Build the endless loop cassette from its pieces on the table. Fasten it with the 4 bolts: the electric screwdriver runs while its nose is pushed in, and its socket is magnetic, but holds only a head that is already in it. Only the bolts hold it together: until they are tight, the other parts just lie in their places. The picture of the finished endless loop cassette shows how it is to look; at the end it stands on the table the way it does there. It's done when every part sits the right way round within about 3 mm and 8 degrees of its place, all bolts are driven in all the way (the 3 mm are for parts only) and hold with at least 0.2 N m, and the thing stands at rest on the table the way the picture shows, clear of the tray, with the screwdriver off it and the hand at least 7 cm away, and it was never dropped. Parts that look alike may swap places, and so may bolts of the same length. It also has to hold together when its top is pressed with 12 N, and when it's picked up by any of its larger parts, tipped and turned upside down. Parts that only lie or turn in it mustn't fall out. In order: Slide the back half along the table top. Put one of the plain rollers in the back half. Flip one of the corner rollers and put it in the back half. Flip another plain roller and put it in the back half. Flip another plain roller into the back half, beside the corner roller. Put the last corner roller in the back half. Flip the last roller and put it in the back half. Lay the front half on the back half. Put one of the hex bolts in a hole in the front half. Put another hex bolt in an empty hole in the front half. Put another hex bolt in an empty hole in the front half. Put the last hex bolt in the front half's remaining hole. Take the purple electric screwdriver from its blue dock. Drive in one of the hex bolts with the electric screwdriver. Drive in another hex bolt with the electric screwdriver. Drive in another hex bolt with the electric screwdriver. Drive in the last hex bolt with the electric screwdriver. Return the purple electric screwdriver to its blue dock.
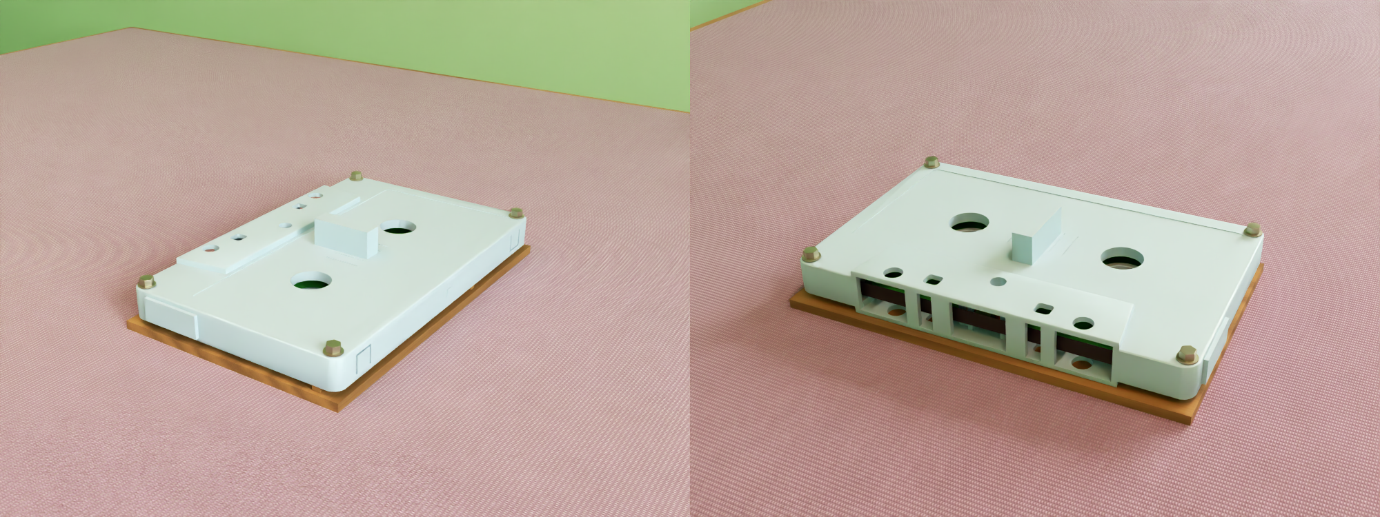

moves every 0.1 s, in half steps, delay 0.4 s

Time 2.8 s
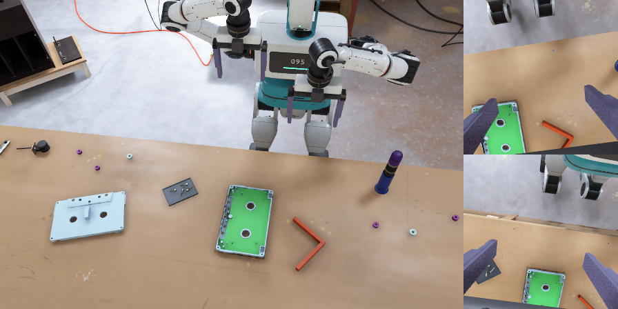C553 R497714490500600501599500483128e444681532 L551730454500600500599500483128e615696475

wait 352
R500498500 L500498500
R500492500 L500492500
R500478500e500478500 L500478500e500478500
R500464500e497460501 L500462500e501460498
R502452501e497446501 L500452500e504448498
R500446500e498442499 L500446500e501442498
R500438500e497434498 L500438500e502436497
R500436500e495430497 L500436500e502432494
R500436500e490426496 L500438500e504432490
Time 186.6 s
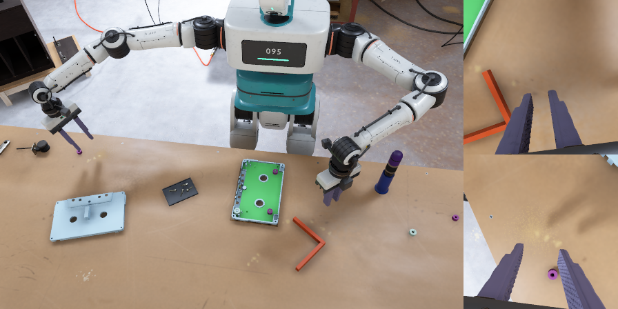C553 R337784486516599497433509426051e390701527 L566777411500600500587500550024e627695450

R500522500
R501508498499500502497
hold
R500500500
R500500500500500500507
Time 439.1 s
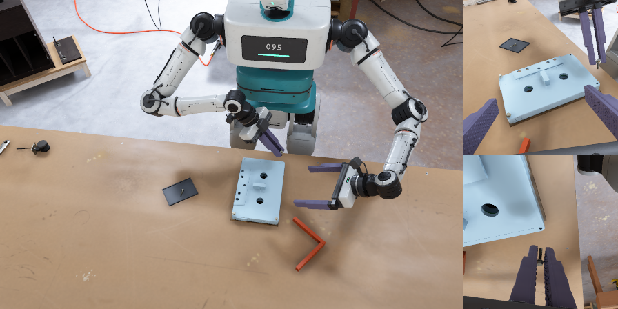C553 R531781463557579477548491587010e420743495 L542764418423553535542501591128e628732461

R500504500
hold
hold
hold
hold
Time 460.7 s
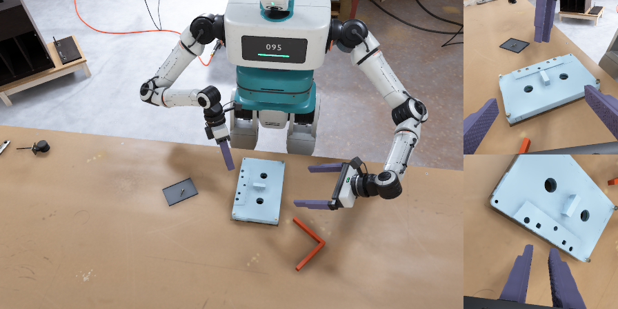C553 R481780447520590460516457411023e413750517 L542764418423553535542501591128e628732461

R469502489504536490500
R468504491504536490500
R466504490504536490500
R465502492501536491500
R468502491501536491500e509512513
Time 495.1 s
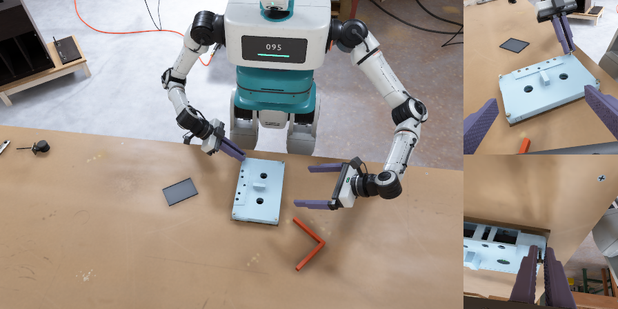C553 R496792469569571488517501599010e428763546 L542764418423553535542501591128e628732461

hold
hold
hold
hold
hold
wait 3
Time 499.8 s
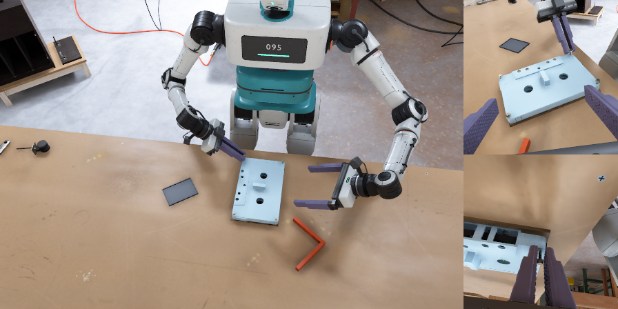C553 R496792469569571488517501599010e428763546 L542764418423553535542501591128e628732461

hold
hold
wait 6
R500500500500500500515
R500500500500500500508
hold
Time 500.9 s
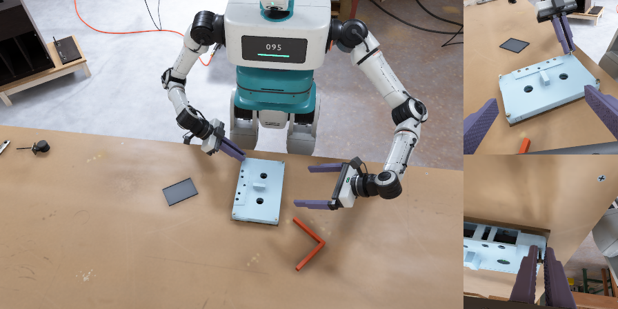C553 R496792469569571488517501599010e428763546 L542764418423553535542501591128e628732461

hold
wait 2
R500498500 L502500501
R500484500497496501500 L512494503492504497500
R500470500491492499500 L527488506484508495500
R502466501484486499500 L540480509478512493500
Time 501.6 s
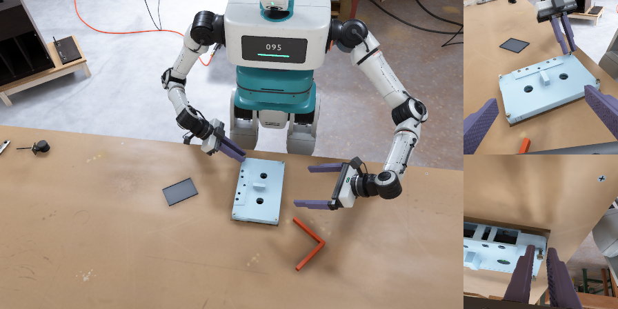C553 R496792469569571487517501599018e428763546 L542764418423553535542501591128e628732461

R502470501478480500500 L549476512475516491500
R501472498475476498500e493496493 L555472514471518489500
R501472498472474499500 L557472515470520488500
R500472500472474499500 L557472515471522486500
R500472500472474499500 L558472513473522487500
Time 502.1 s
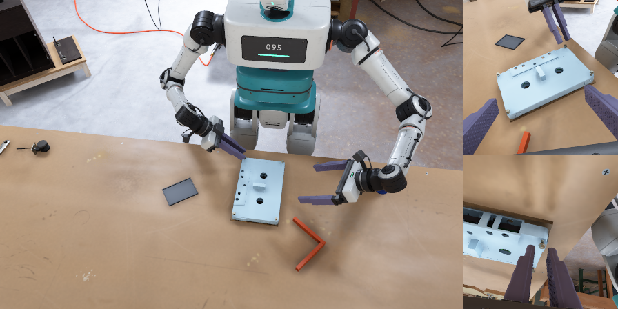C553 R496786469570570487509510599018e425761545 L549761419427560533548510587128e633728463

R500474500472476499500 L558470513474522488500
R501474498472476499500 L558470513475524487500
R502478497472476499500 L560470514475526487500
R503480492471476501503 L560470514475526487500
R502486485469476499500 L558470513476526485500
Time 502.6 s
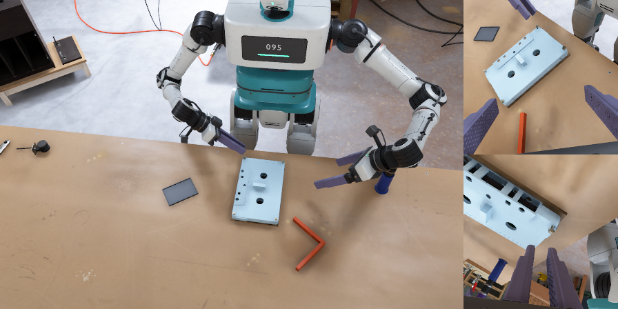C553 R496778469574566487485535593018e422760544 L565753423441576526566526571128e642719468

R503492481471476498496 L556470512479526484500
R502496475472478499500 L558472513480526483500
R502494475469478499492 L561472513480528483495
R502496475469478499500e508506484 L561474516482528484500e523462524
R499496476469478499500 L562478518483528482478
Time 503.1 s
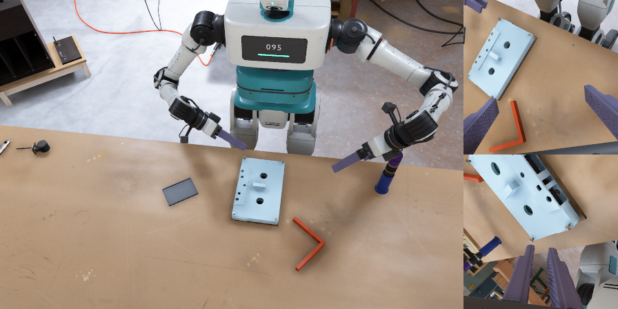C553 R496774467577562486466558574021e421759540 L581745427457589519584530546128e648712472

R501496477469478499500 L562488518483528482500
R502496475469480499496 L563496517486530481480
R502496475469480499500 L566500516486530481500
R502494475468480501500 L566504516489530481484
R503494476468480501500 L564506515490528482500
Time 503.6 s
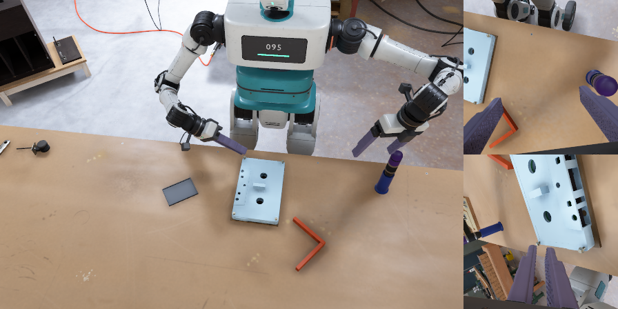C553 R496773460581558486454576546013e422760535 L597738431477597510596522517106e654704479

R503496473469480499500 L556506512492524483496
R503496473468480498500 L540512509493516488500
R502496475467482500503 L523518505495508492500
R502494475468482501503e512506481 L511514502
R502494475468482501503 L502504501501502498500
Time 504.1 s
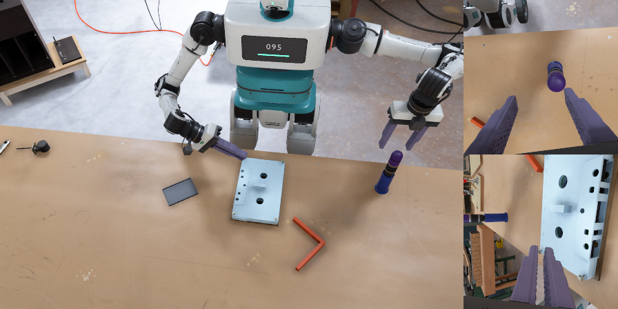C553 R497772453583553486448584512009e423760529 L615739435495600502599505488066e659699490

R502494475467482500503
R502494475467482500488
R502496475467482500500 L500500500
R501496477467482500500
R502498478467482500500
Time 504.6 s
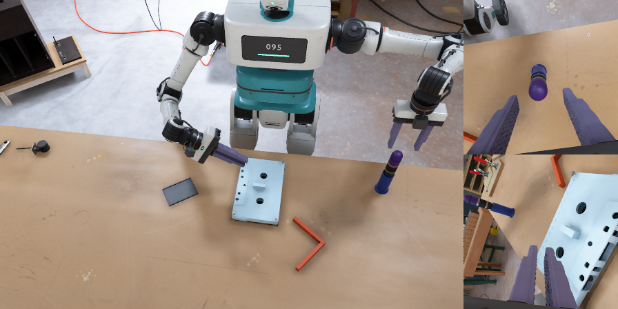C553 R497771446586549486449583477012e426761524 L619741436500600500598500482066e660698493

R504500479467484500500
R508506484467484500500
R514510490467484500500
R518514495467484500500
R518516497467484500500
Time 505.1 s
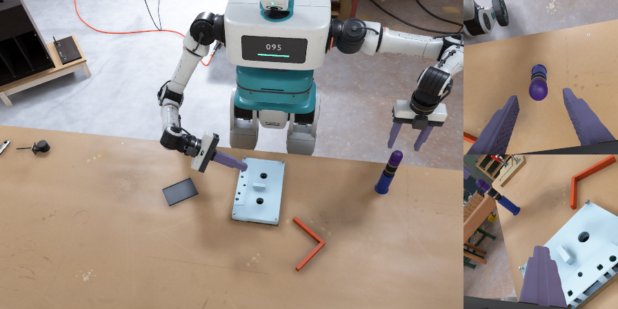C553 R498770439588545486456570444000e428761519 L619741436500600500598500482066e660698493

R518516497467486500500e521512504
R518516497466486502500
R519516496464486501500
R519516496465486499500
R518516497467486500500
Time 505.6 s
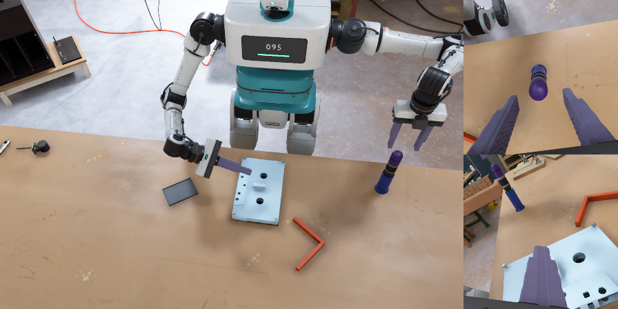C553 R502773436591540486467548419000e432764518 L619741436500600500598500482066e660698493

R518516497466486502500
R515520498468488501500
R513522499471490501500
R507528500481494500500
R504528500491496499500
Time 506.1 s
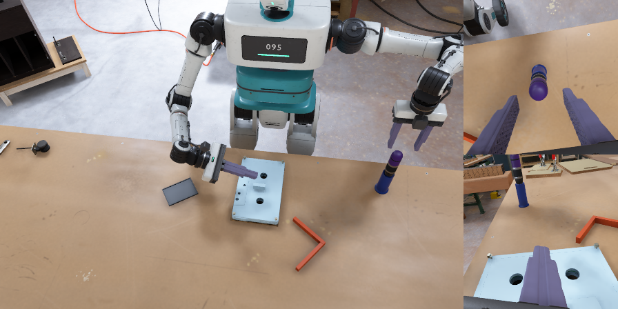C553 R507777435592536486478518404000e436766519 L619741436500600500598500482066e660698493

R502520501497498501500
hold
hold
hold
hold
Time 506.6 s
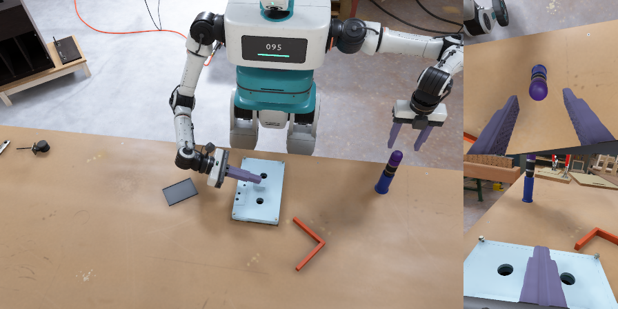C553 R510783435593533486485500401000e438767520 L619741436500600500598500482066e660698493

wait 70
L498506499
R500504500 L496522500
R500508500 L494540501499500502495
R500510500 L499556502
R500510500 L503568499500500500490
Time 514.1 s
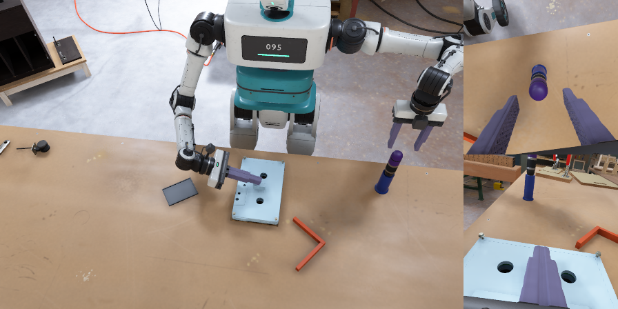C553 R509784435593534486485500401000e438767520 L619742435500600500598500482066e660698493

R501508498 L503574499
R501506498 L500576500500500500496
R500504500 L499570502
R500504500 L500558500
R500506500 L500542500
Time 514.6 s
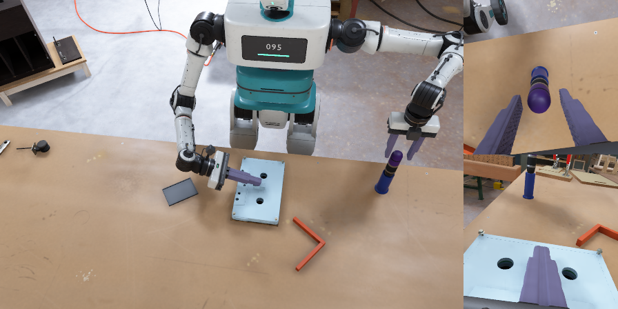C553 R509786435593533486485500401000e439767520 L619757435500600501598500482056e661697497

R499506502 L498528499499500502460
R499508502 L498512499498500499460
R500510500 L503504499498498499490
L503504499500498500490
L503504499500500500490
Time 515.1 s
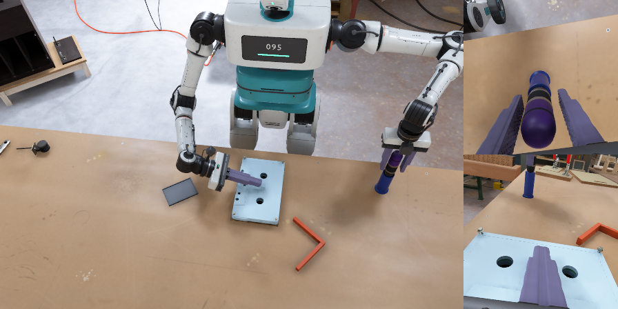C553 R510787435593533486485500401000e439767520 L618771436499600500598501482034e661698497

hold
hold
hold
hold
hold
hold
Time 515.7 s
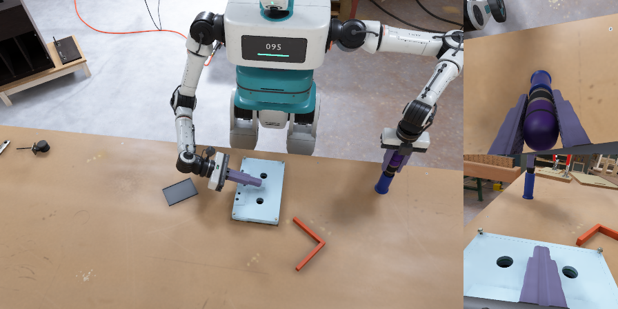C553 R510787434594532486485499401000e439767520 L618771436499600500598501482035e661698497

hold
hold
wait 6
L503496499
L501478498
L499450497
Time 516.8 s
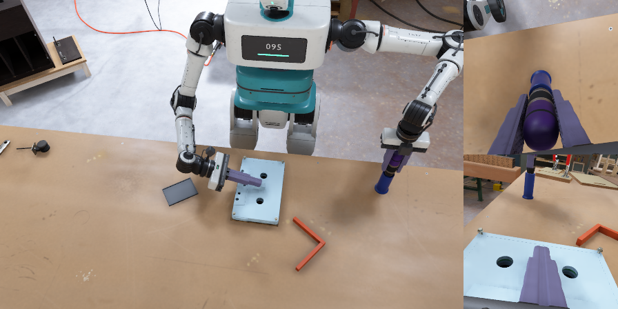C553 R510787434594532486485499401000e439767520 L618771436499600500598501482035e661698498

L498422496
L499410497
L501402498
L492408495
L465426487e481522440
L439452477
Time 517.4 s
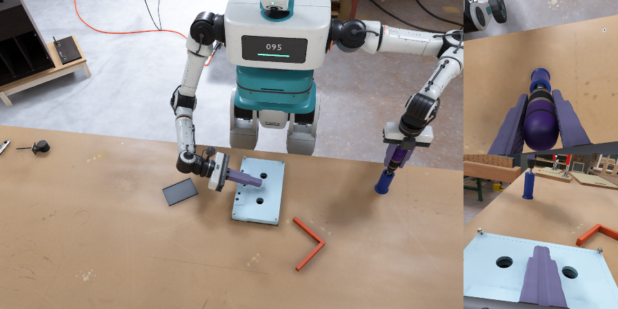C553 R510787434594532486485499401000e439767520 L618759435500600500598500482035e661697497

L417480470e460522410
L406500468e456506417
Re505504503 L406508468500500500500e456492424
L406514468e457484434
Re501508503 L408514470e453480437
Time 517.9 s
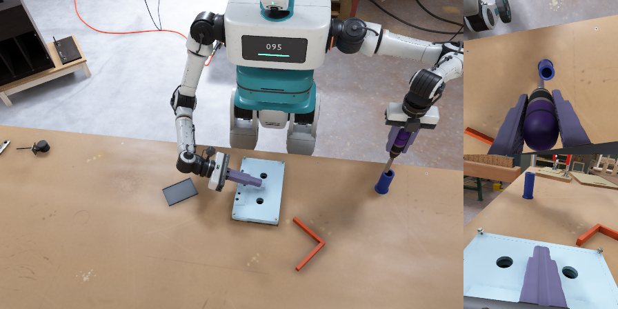C553 R510787434594532486485499401000e439767520 L609741432500600500598500482035e655703481

L406514468e447482438
L406516468e442484442
Re499496502 L406514468
L408516470e432494447
Re498508503 L409516468
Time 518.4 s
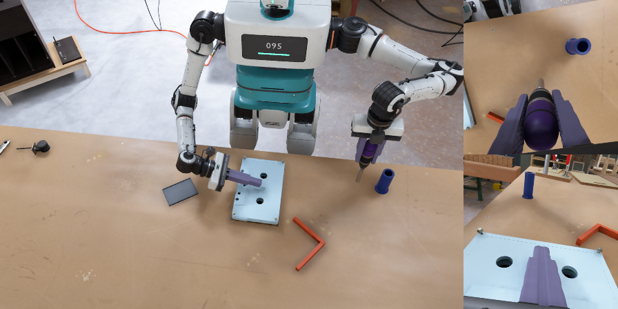C553 R510787434594532486485499401000e440768520 L584744424500600500598500482035e641699461

L406512466e424496456
Re499504502 L408518470
L407516467e417500466
Re496510502 L406518468
L405512467e411496476
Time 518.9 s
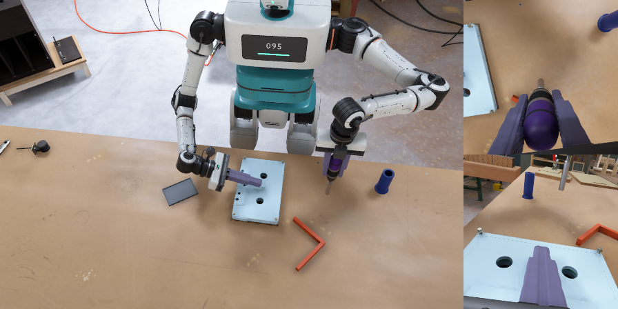C553 R510787434594532486485499401000e440766520 L558748415500600500598500482035e621698447

Re496510502 L410518471
L420518473e422496488
Re499506502 L440528483
L470526488
L493528496
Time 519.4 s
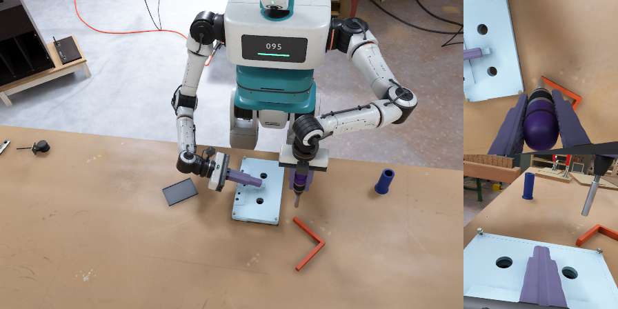C553 R510787434594532486485499401000e440767520 L532752407500600501598500482035e596698439

L501518498
hold
hold
hold
hold
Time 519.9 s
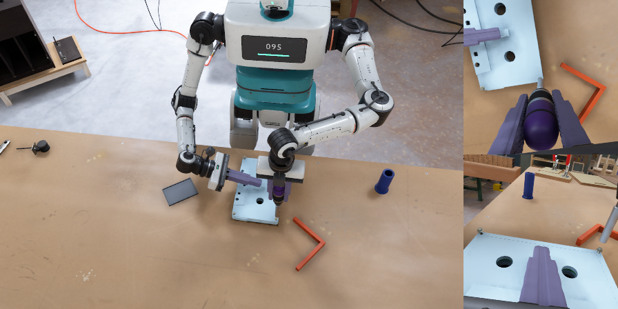C553 R510787434594532486485499401000e440768520 L522759403500600500598500482035e588700438

hold
L500500500
hold
hold
hold
hold
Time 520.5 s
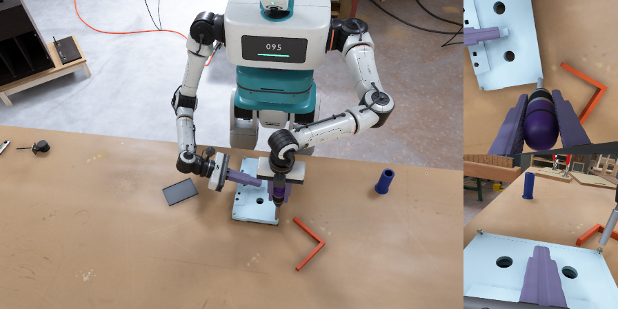C553 R510787434594532486485499401000e440768520 L522760404500600500598500482035e588700438

hold
hold
hold
hold
hold
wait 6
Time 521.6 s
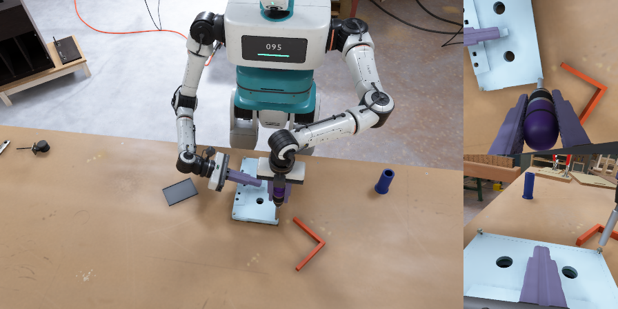C553 R510787434594532486485499401000e440768520 L522760404500600500598500482035e588700438

hold
hold
hold
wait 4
L500502500
L499508502
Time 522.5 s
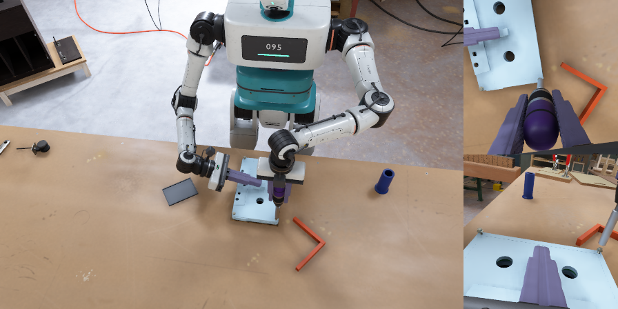C553 R510787434594532486485499401000e440768520 L522760404500600500598500482035e588700438

L499512502
L500512500
L498512499
L501514498
L501516498
L501512498
L502512501
